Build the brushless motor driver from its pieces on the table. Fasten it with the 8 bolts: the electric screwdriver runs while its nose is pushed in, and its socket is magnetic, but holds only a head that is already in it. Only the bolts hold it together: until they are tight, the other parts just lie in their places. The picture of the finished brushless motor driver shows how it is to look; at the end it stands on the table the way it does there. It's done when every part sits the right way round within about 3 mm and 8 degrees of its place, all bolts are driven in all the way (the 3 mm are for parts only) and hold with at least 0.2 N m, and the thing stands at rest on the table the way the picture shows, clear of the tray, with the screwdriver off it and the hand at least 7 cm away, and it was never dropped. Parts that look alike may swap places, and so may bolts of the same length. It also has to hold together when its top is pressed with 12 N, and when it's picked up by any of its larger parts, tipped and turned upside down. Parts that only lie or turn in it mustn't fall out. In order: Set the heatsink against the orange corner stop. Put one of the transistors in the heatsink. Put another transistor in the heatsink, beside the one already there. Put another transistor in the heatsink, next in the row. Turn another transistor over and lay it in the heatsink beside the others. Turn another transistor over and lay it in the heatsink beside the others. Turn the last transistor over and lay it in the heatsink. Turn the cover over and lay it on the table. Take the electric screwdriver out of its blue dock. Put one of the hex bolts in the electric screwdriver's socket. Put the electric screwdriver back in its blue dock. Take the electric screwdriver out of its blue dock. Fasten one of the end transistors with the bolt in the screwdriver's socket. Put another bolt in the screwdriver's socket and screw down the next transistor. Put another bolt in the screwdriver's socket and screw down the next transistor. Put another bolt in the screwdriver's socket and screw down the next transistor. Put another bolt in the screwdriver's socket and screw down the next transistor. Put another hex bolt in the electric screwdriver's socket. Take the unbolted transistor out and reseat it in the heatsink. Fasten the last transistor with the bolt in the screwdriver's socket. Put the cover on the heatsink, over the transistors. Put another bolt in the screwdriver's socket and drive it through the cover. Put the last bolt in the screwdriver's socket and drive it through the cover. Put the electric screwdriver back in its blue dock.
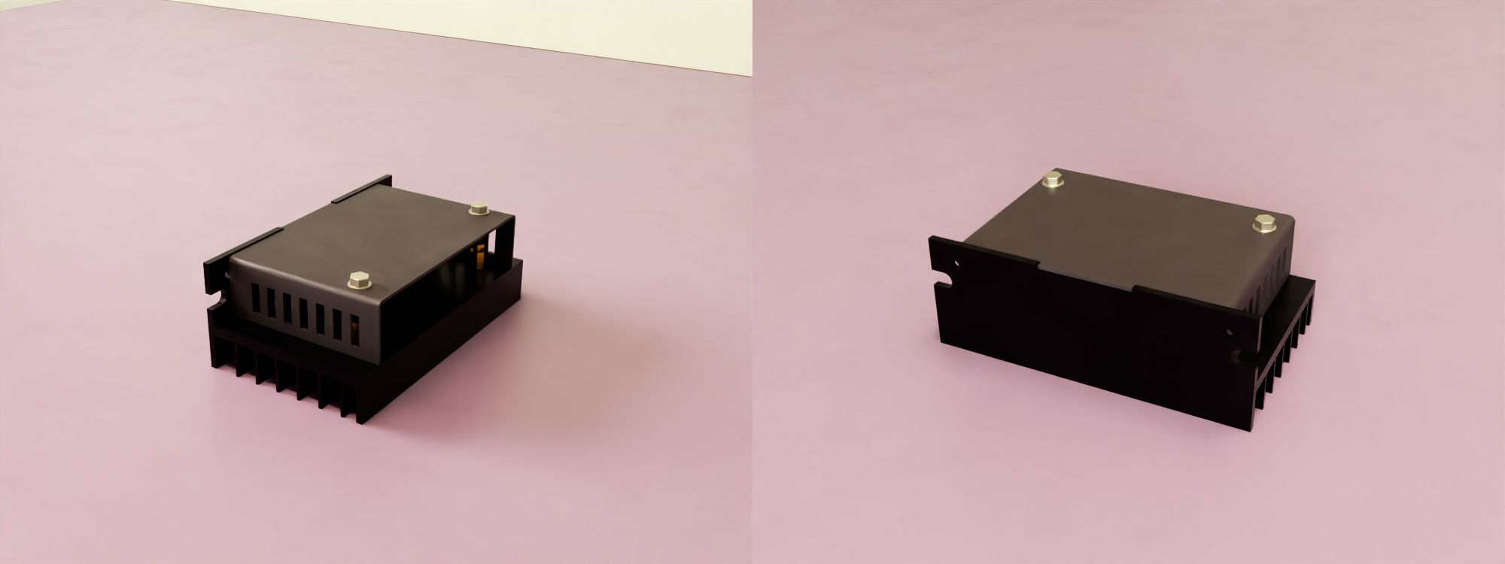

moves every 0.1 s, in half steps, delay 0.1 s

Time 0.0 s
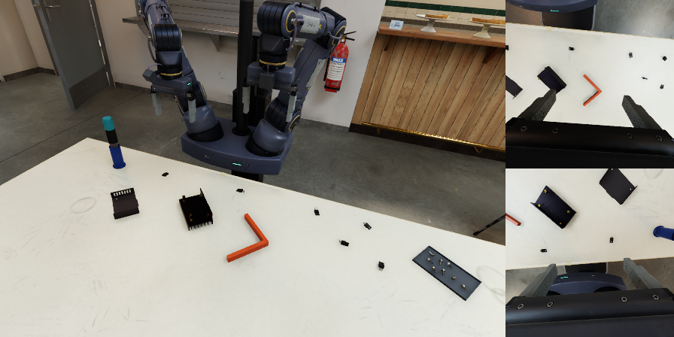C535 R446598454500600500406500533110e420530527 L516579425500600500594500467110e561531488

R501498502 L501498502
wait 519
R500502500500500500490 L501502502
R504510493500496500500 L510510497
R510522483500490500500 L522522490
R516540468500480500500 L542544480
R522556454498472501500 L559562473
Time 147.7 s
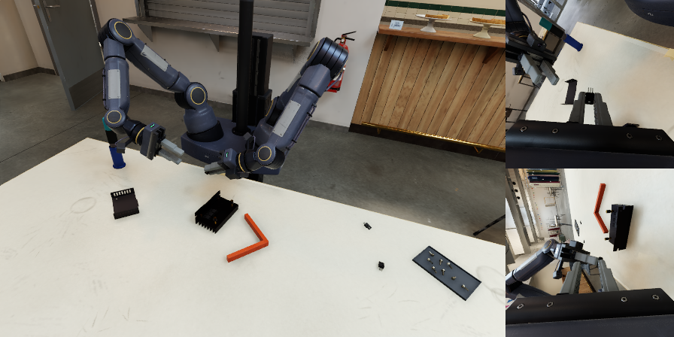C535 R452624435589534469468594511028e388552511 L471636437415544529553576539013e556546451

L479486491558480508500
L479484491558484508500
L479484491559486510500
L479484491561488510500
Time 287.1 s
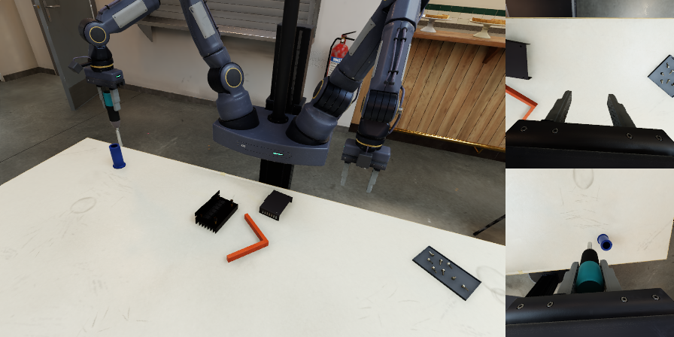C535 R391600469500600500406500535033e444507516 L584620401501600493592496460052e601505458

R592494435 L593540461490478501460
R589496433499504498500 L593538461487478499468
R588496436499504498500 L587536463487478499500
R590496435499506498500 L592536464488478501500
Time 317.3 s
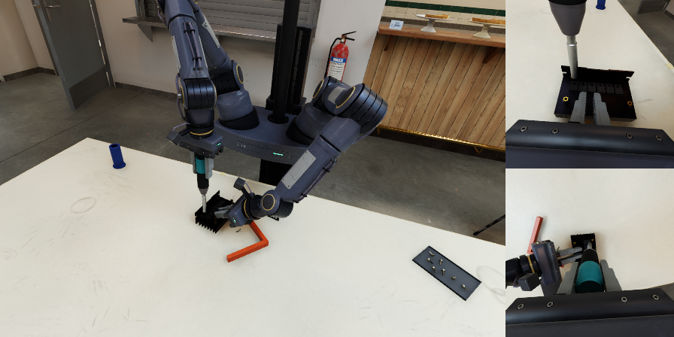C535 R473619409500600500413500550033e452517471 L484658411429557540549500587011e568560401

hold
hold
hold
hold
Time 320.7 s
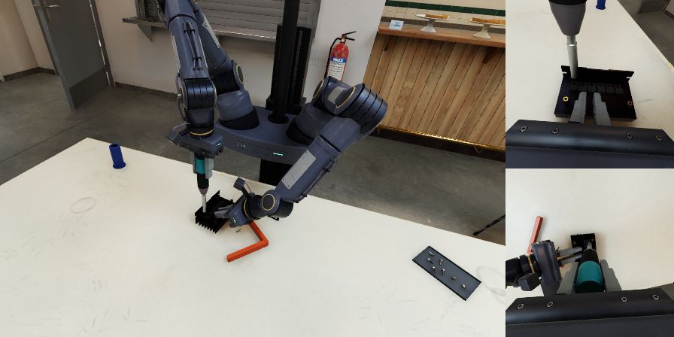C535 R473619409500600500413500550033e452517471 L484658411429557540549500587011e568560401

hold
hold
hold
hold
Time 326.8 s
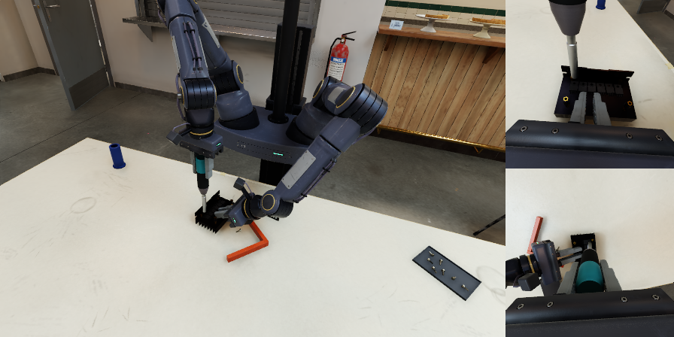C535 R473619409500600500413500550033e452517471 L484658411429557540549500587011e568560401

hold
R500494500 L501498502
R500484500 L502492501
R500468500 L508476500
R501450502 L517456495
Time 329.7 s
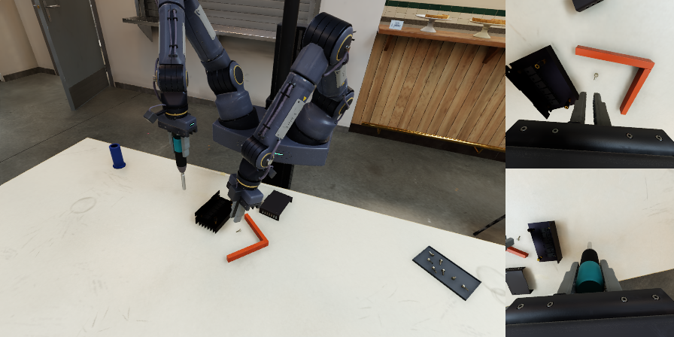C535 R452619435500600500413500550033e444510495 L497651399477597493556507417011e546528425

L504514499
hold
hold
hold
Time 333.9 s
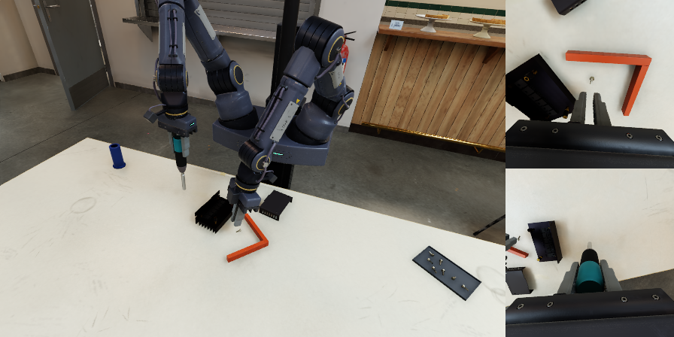C535 R452619435500600500413500550033e444510495 L498656398481598490546500411011e543530425

L502534501500508500500
L502528501
L502518501
hold
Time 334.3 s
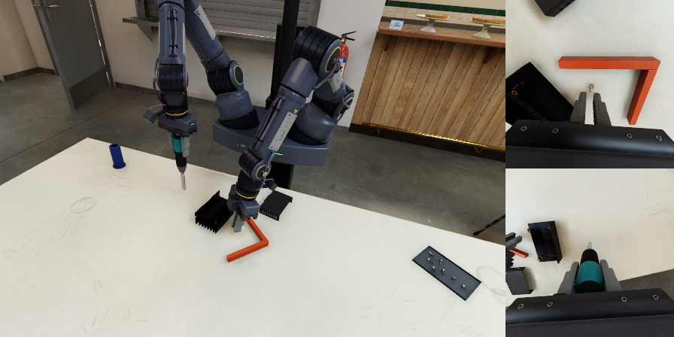C535 R452619435500600500413500550033e444510495 L498662398481598491542500409011e541535422

hold
hold
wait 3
L500502500
L500504500
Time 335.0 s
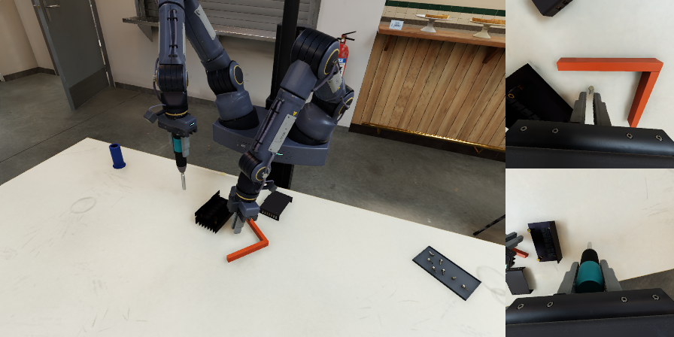C535 R452619435500600500413500550033e444510495 L498663398481598491542500409011e541536422

L502506501
L502506501
L502506501
L502506499
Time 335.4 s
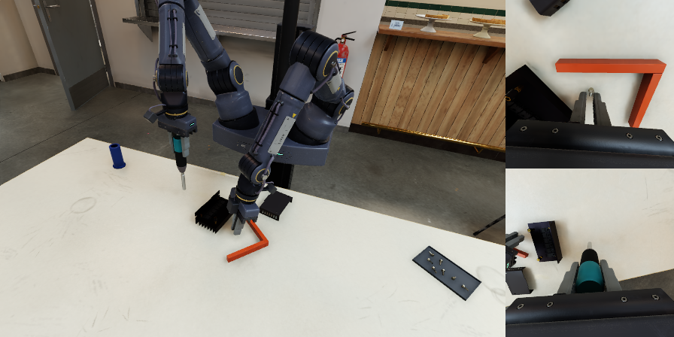C535 R452619435500600500413500550033e444510495 L498665398481598491542500409011e540537421

L502504499
L502498501
hold
hold
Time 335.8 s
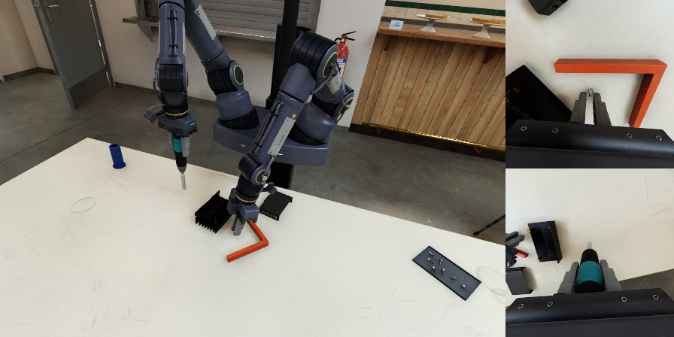C535 R452619435500600500413500550033e444510495 L498665398481598491542500409011e540538421

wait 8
L501500502500500500489
hold
hold
L502500499
L502498499
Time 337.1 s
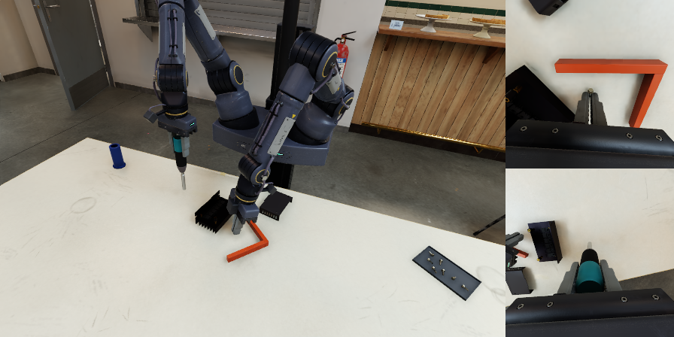C535 R452619435500600500413500550033e444510495 L498665398481598491542500409002e540538421

L502492499
L502484501
L501472502
L501462502
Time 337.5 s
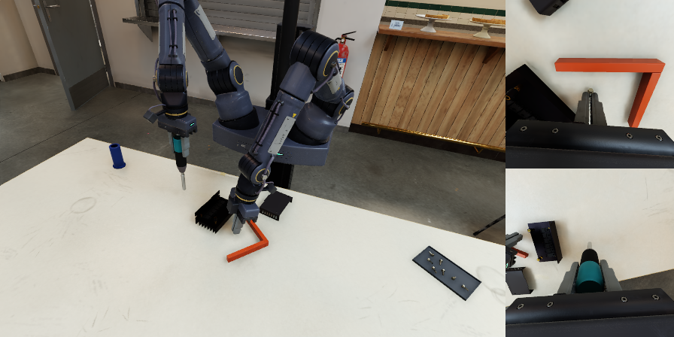C535 R452619435500600500413500550033e444510495 L498664398481598491542500409002e541537421

L501464502
L501472502
L501486502
L501494502
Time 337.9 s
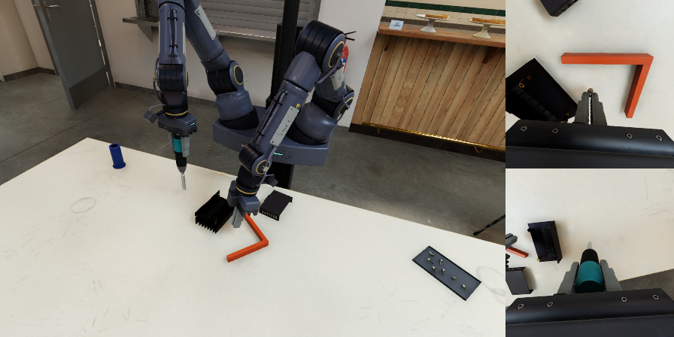C535 R452619435500600500413500550033e444510495 L498657398481598491542500409003e543532424

hold
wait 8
L502496501
L504490501501500502500
L504486501506490507500
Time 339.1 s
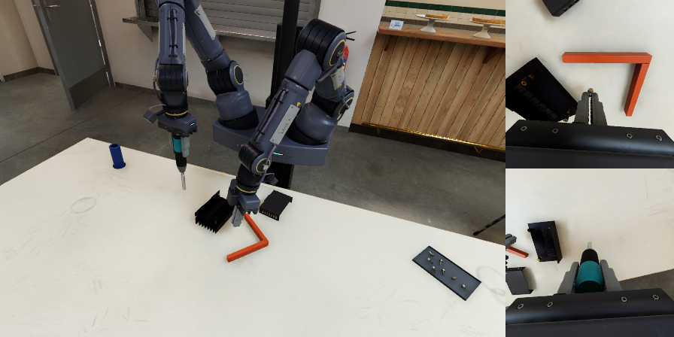C535 R452619435500600500413500550033e444510495 L498656398481598491542500409003e543531424

L507484502515472515500
L511486501522456521500
L511490501529450523500
L511492501533450522500
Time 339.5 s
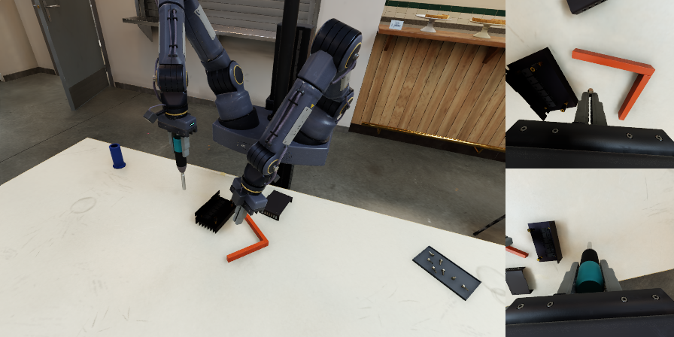C535 R452619435500600500413500550033e444510495 L499654398472596497560516422003e552531420

L511492503535452519500
L513492503536450519500
L513492503538452518500
L513492503542452515500
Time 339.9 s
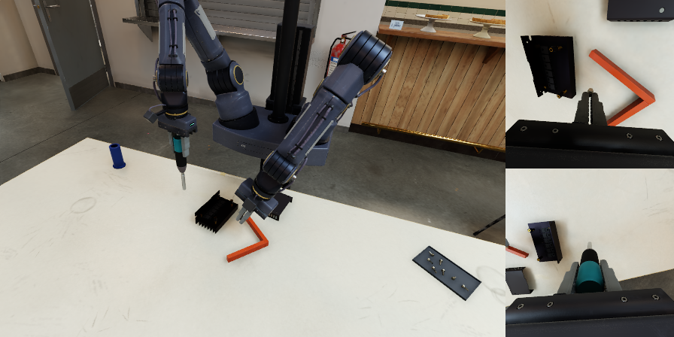C535 R452619435500600500413500550033e444510495 L501652398460591507577538449003e567535413

L513492503544454515500
L511492503543456513500
L513492501544456510500
L511492501548458509500
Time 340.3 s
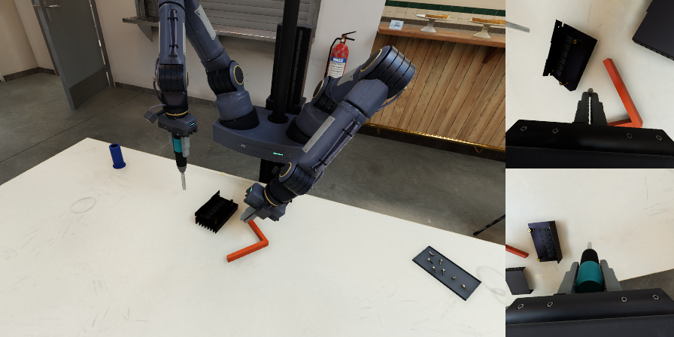C535 R452619435500600500413500550033e444510495 L504651398445581519582557497003e580541409

L511492503550460509500
R506494498 L513492503550464507500
R519490493 L513490503554464506500
R536484480 L513488501555466503500
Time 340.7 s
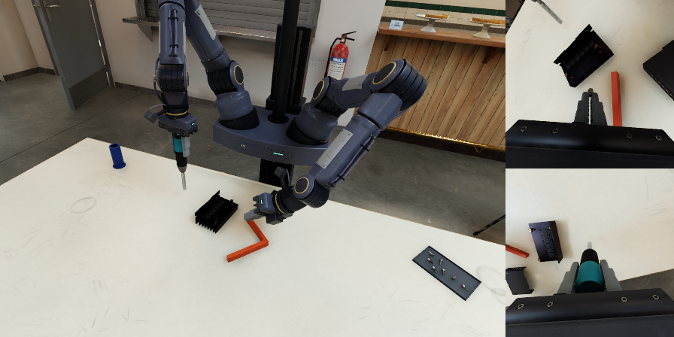C535 R452619435500600500413500550033e444510495 L506650398435571528575555536003e587547407

R555474466 L513490501556468501500
R572466455 L513490503556470501500
R581462450 L515490502556472501500
R587464446 L512490505556476499500
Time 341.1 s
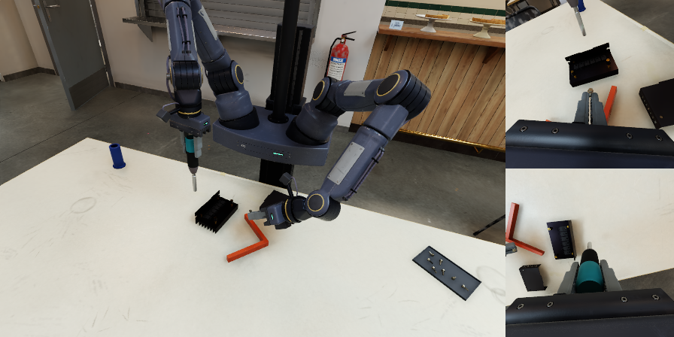C535 R465614427500600500413500550033e447510490 L509647398425554538560530574003e591552405

R587464446 L502490508555480497500
R588464444 L485492515545484498500
R588466444 L467494522523492500500
R583468448 L460496526
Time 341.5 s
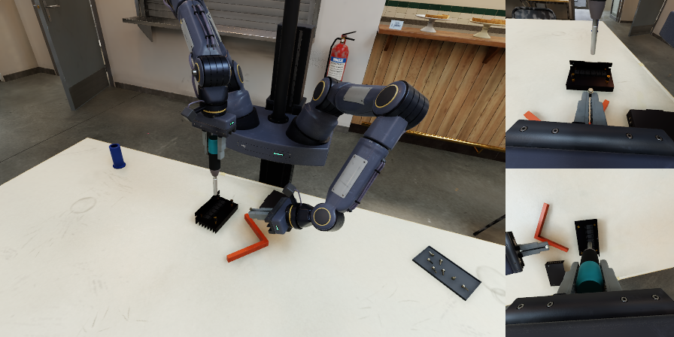C535 R483607415500600500413500550033e454511480 L508646400420541545549501587003e591558403

R580466451 L463498523500500500500
R569468458 L478500517
R552476471 L490500509
R531486485
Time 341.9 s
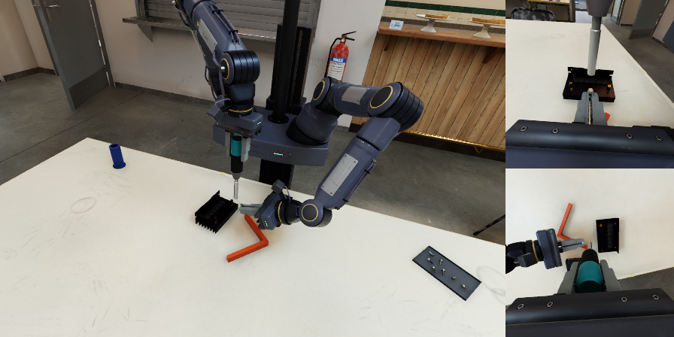C535 R499601405500600500413500550033e462514470 L502646404420540545549500587003e588558402

L499498502
hold
hold
hold
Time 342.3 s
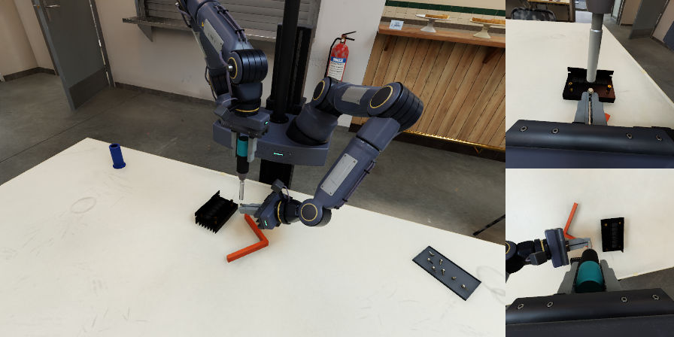C535 R501600404500600500413500550033e465515468 L502646404420540545549500587003e588558402

R501496502
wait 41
R499500502
R499506504
R501514504
R501520504
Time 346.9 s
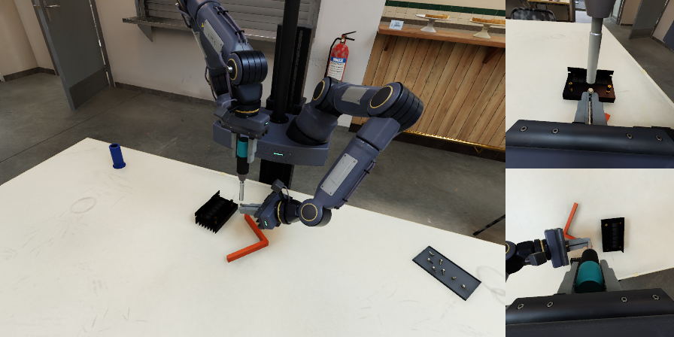C535 R501601404500600500413500550033e465515468 L502646404420541545549500587003e588558402

R501516504e495510489
R499510504 L501498502
R499504504
R501500502
